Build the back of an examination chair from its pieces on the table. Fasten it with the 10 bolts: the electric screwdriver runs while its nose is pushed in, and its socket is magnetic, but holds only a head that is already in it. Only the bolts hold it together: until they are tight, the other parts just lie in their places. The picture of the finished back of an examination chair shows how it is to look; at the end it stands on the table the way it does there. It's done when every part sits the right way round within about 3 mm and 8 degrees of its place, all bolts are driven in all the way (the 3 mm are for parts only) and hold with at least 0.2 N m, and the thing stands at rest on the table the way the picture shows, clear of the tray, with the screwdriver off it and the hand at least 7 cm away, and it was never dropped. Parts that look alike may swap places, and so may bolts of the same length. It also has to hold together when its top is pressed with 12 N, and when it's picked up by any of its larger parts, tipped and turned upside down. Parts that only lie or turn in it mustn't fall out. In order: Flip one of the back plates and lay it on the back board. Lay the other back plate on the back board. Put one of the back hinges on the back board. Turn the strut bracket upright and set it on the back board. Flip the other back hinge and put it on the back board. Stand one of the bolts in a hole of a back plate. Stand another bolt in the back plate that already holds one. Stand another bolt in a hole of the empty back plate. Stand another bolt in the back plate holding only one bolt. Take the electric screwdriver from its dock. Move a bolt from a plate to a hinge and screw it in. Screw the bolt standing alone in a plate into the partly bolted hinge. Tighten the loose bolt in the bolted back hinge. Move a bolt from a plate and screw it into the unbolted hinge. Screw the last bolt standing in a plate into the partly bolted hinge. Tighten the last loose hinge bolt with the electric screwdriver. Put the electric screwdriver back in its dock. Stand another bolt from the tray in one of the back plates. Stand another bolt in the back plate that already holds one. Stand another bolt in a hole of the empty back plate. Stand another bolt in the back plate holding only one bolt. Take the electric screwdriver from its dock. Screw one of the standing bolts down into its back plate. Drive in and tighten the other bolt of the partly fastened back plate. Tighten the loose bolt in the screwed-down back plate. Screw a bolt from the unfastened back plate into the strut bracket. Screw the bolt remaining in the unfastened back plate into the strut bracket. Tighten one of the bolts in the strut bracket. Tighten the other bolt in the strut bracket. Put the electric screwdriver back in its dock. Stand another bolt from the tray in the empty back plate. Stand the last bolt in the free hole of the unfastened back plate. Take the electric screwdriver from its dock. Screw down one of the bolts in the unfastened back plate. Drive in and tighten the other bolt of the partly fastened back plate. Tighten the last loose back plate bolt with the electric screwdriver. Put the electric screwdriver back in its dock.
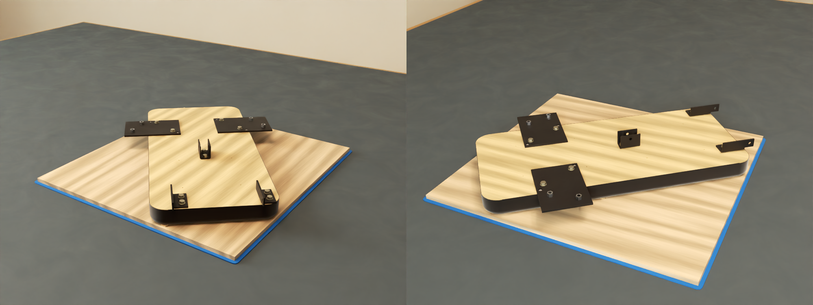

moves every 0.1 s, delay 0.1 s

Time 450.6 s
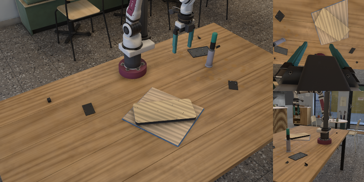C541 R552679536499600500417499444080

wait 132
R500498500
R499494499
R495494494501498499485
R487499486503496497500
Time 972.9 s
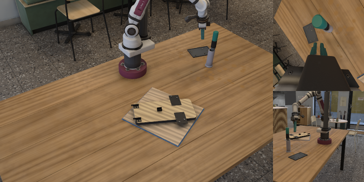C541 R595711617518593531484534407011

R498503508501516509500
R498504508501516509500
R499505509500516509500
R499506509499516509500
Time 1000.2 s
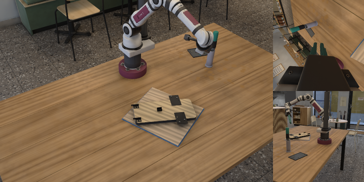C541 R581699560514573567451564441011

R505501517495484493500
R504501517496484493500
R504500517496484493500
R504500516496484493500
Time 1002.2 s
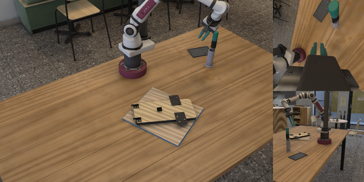C541 R589701595481590539575539446011

R500500516499483495500
R499500516499483495500
R500500516500483494500
R501500516500482494500
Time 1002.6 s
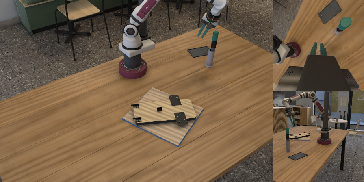C541 R590701602480592532589531468011

R501501516500482495500
R501501516499483495500
R501500516500483495500
R500500516500483495500
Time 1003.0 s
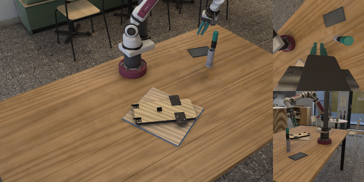C541 R591701610479594526597523493011

R500500516500482495500
R501501516500482495500
R500501516500483496500
R499502516500483496500
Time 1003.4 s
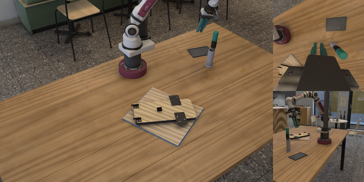C541 R592701617480596520597516520011

R501503516501482496500
R502504516501482496500
R501504516500483495500
R500504517500483495500
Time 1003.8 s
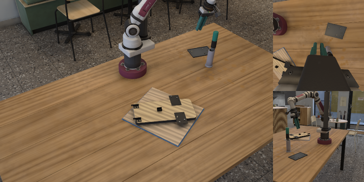C541 R592702624481597515590511542011

R500504517500482496500
R500505514500485497500
R500503508501492498500
hold
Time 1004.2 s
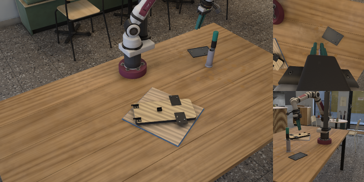C541 R592704631484598510576506565011

hold
hold
hold
R500502503500497500500
R501506510500490498500
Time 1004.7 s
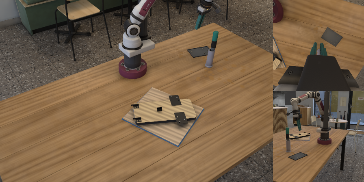C541 R592704633485598510573505568011

R501512516500484497500
R502517518500483496500
R502521518500482496500
R501526518500482496500
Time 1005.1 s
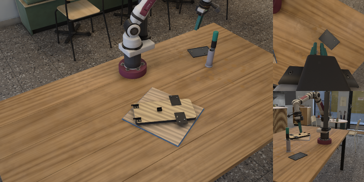C541 R593709639487599506558503581011

R500532519500482496500
R500541520500483497500
R499548518501485497500
R498550513501488497500
